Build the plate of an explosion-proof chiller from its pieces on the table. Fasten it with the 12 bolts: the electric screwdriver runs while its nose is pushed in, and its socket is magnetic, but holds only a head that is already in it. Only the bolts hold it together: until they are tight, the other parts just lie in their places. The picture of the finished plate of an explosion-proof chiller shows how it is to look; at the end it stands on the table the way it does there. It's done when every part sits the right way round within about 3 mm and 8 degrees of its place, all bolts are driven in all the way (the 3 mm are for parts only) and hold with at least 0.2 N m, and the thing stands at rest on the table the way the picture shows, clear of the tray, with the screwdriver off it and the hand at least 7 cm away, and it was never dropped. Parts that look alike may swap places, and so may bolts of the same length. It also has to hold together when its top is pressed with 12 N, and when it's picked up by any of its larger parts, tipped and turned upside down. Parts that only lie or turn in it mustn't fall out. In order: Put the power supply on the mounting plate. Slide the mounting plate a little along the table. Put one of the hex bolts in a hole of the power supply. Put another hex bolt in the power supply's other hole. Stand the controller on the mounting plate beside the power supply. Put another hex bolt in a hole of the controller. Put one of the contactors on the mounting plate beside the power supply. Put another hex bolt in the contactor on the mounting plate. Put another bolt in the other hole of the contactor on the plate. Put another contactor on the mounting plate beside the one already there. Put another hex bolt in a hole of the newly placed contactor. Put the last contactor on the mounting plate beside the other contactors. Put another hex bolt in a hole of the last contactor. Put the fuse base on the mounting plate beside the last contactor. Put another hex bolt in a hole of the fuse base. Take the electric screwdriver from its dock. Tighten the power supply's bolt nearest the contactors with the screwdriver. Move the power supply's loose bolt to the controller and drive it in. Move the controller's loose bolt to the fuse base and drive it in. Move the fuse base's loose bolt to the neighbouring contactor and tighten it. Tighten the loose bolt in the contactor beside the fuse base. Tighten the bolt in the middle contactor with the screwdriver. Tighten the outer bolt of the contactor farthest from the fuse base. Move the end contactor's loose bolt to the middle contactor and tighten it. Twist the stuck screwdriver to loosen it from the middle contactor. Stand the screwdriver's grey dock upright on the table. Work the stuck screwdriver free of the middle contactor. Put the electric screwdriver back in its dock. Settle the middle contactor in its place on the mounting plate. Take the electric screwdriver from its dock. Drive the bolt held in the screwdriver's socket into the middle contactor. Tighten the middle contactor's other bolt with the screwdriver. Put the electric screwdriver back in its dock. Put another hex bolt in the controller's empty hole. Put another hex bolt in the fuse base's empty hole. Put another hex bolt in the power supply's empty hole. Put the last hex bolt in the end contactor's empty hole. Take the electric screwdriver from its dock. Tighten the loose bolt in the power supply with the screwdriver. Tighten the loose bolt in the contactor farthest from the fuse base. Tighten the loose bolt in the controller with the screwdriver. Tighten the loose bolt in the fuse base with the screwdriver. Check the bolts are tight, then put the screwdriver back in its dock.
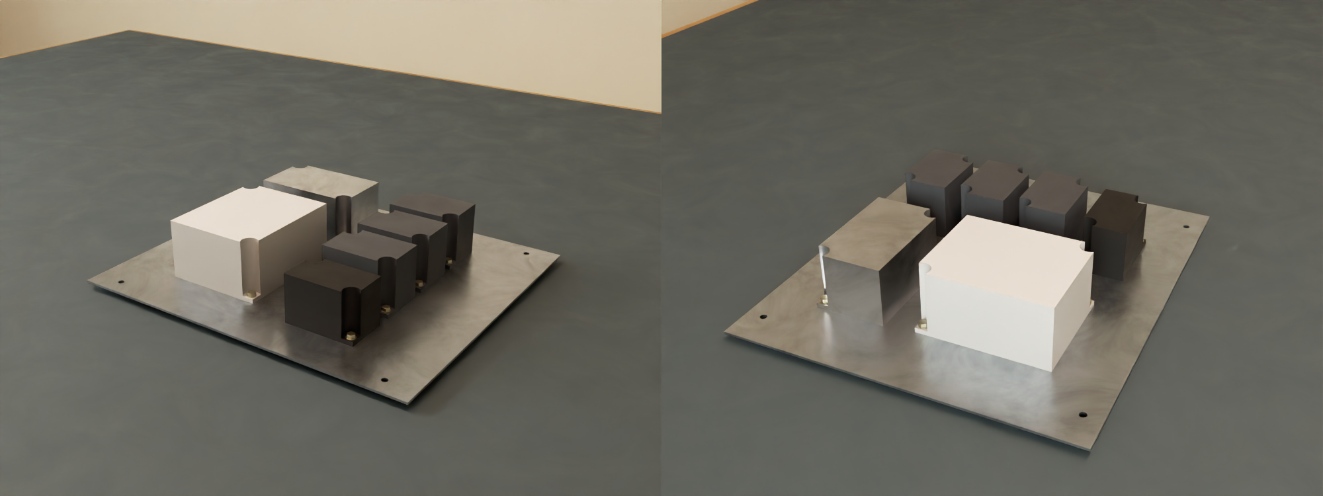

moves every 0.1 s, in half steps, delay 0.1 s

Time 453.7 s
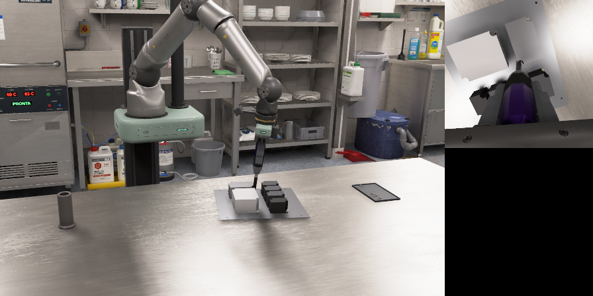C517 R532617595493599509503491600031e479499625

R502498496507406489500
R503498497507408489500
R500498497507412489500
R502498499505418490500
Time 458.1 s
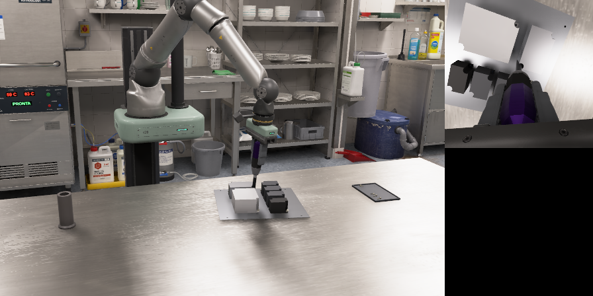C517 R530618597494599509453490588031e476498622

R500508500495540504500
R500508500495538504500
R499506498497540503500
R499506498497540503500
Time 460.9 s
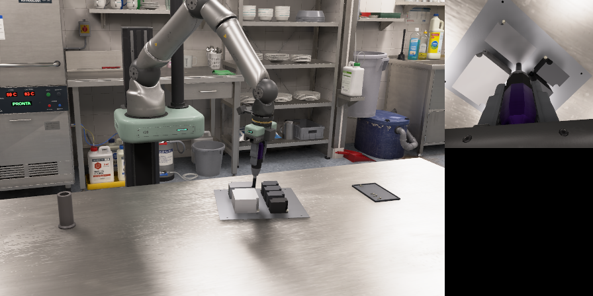C517 R531619595495600506562498579031e483497631

hold
hold
hold
hold
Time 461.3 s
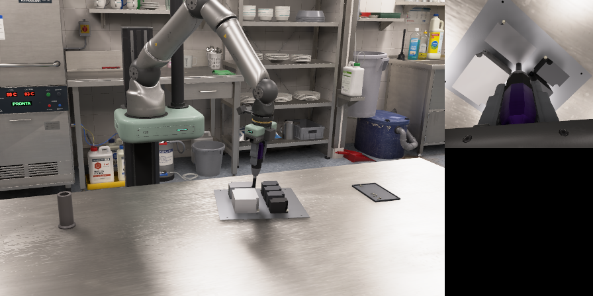C517 R531619595495600506562498579031e483497631

hold
hold
hold
hold
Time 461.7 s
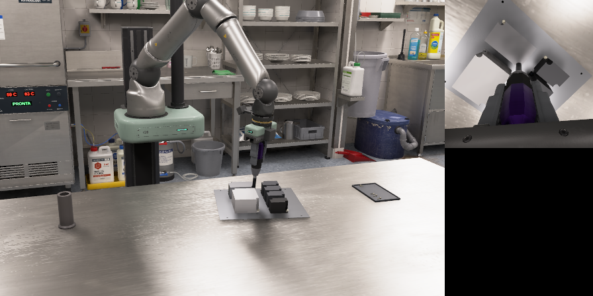C517 R531619595495600506562498579031e483497631

hold
hold
hold
hold
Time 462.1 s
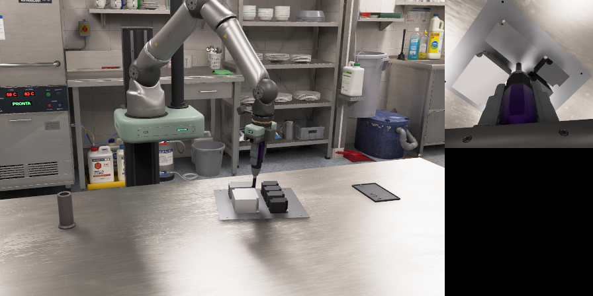C517 R531619595495600506562498579031e483497631

hold
hold
hold
hold
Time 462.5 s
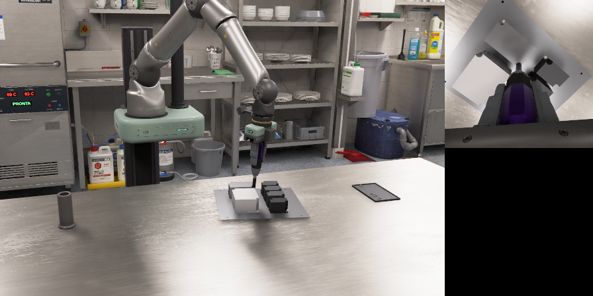C517 R531619595495600506562498579031e483497631

hold
hold
hold
hold
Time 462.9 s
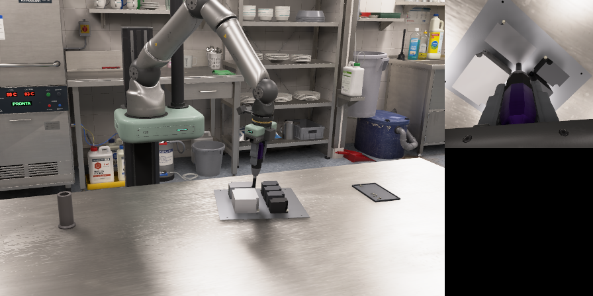C517 R531619595495600506562498579031e483497631

hold
hold
hold
hold
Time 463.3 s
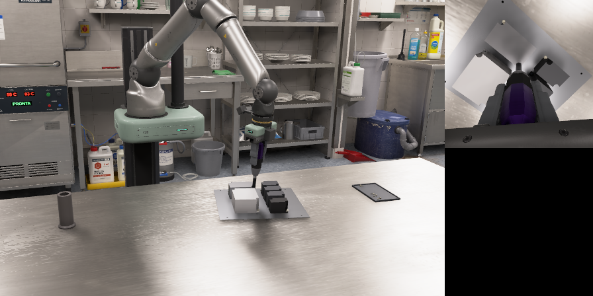C517 R531619595495600506562498579031e483497631

hold
hold
hold
hold
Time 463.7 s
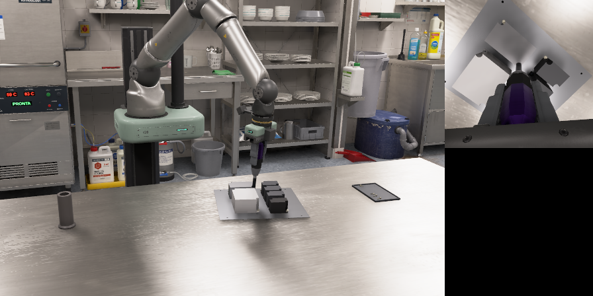C517 R531619595495600506562498579031e483497631

hold
hold
hold
R498506501
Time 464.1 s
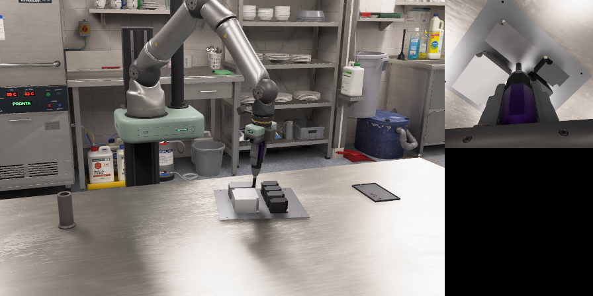C517 R531619595495600506562498579031e483497631

R498502501
R500492500
R503478497
R505462496
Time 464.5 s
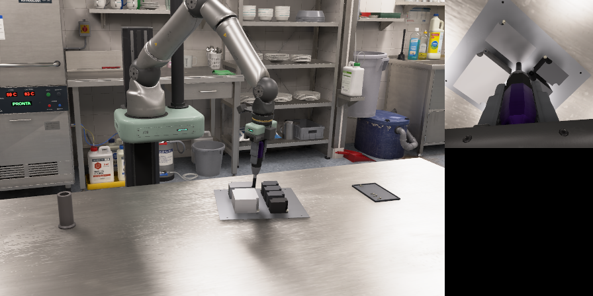C517 R531617595495600506562498578031e483496632

R507446496
R500448500497500500500
R487454506497500497500
R466468516495500494500
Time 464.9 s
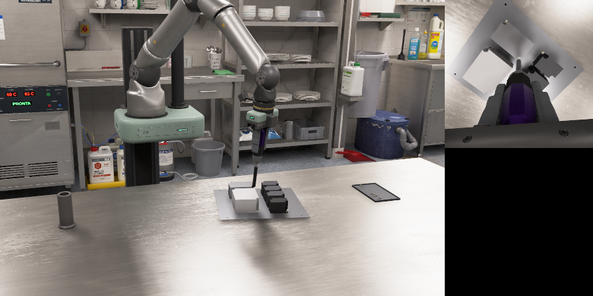C517 R532607595495600504562500579031e480492635

R450486524492500491500
R436498536491500489500
R425502542490500488500
R428502542490500488500
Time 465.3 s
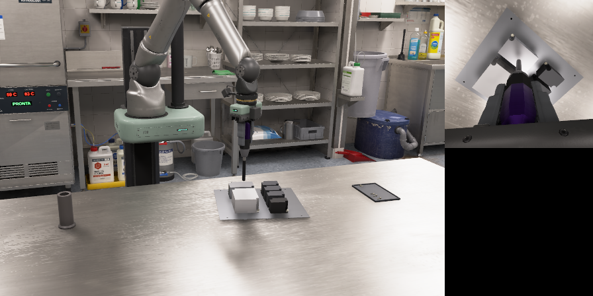C517 R520604601503600498562500579031e471482641

R437502537491500489500
R454502529494500492500
R469500519496500495500
R484498509
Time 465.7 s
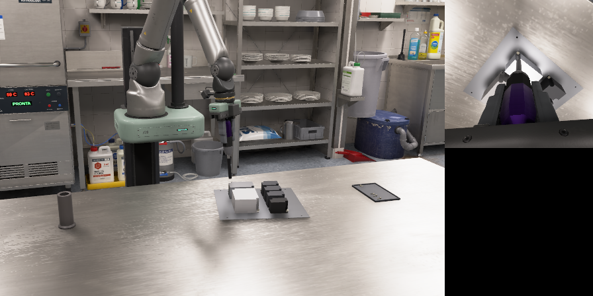C517 R507605609511599492562500579031e461475648

R494498502
R498500501500500500500
R500500500
R500498500
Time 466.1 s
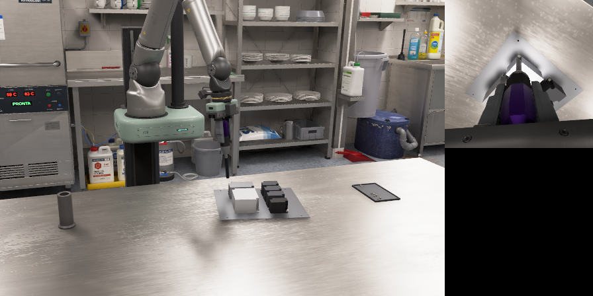C517 R506605609511599491562500579031e459474649

hold
R500498500499500498500
hold
hold
hold
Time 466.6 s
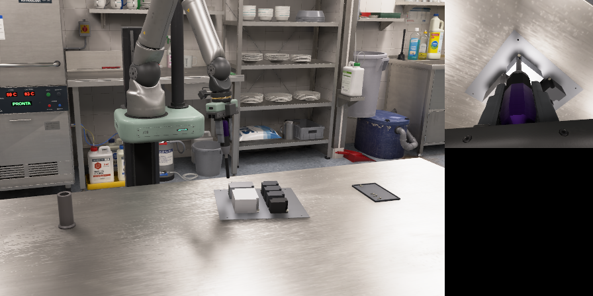C517 R506605609512599491562500579031e459474649

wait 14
R500506500
R500518500
R502530499
R503540497
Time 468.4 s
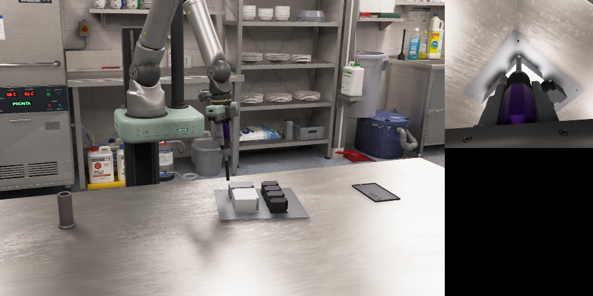C517 R506608609512599491562500579031e460475648

R503538497
R503528497
R502516499
R500508500500498500500
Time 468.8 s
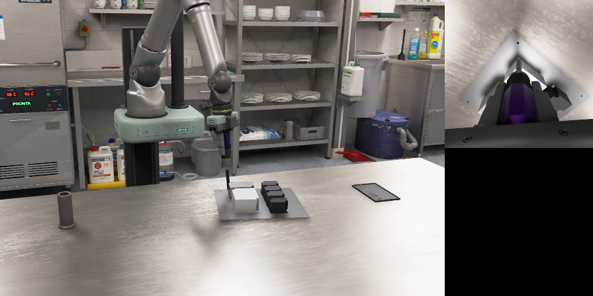C517 R507616609512599491562500579031e466479643

R498502501500490500500
R497502503498484501500
R495502504497476503500
R497502505497466503500
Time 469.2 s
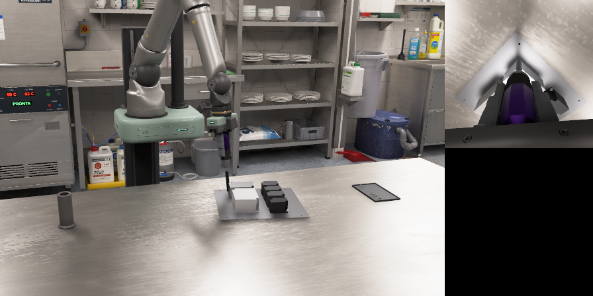C517 R506616609512599491554501584031e466479642

R497500503497448505500
R498500501495428510500
R497500503493414511500
R498502504492406509500
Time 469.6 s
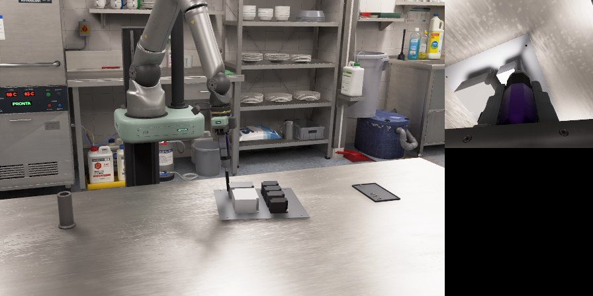C517 R505617610513599491511508599031e463479640

R498502504493406511500
R498502504493406511500
R498504501495408510500
R498502501495412510500
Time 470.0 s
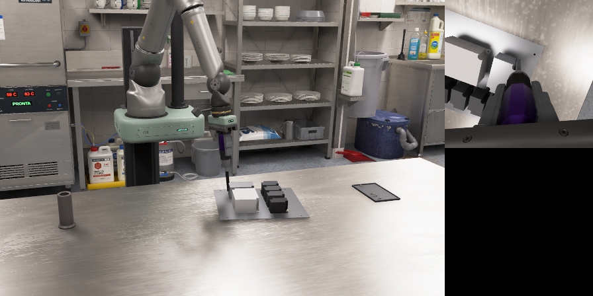C517 R504617611512599492441513580031e459480635

R500500503495418510500
R501500502495424507500e485508476
R502502499497430505500
R502502499497436505500
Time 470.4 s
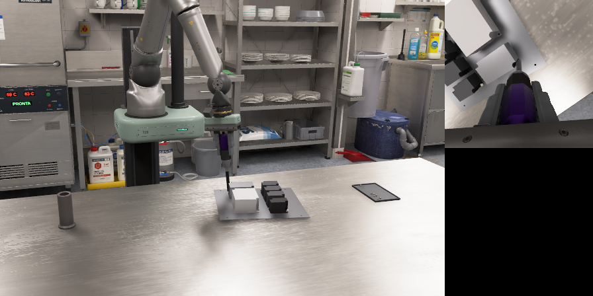C517 R503617610510599494405512530030e455481630

R502500499497450505500
R500498500498468504500
R500498500500484500500
R500498500500496500500
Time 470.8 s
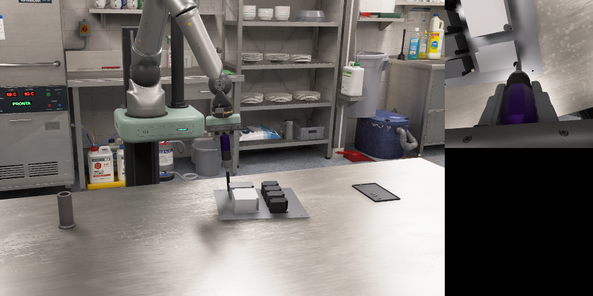C517 R503617609509599494400509497031e453482627

hold
hold
hold
hold
hold
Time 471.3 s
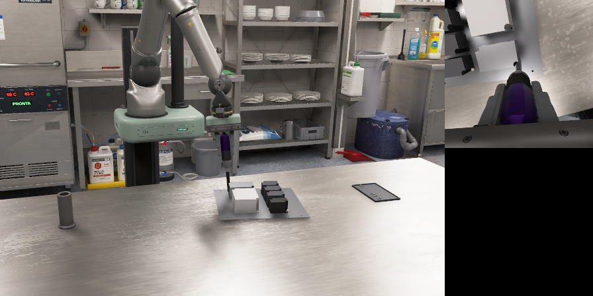C517 R503617609509599494400509497031e452483626

R498496501
R498492501500502500500
R498488501502508499500
R498484501503524497500
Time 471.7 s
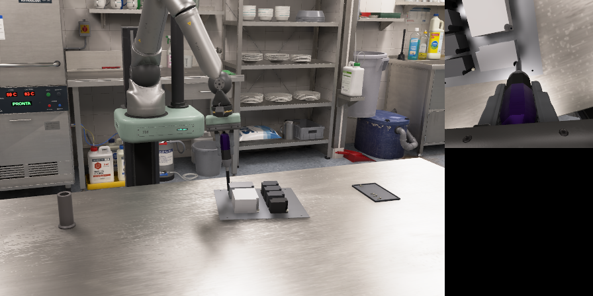C517 R503616609509599494400509498031e452482627

R498482501506550498500
R500480503506570495500
R500480503508584494500
R498480501509590492500
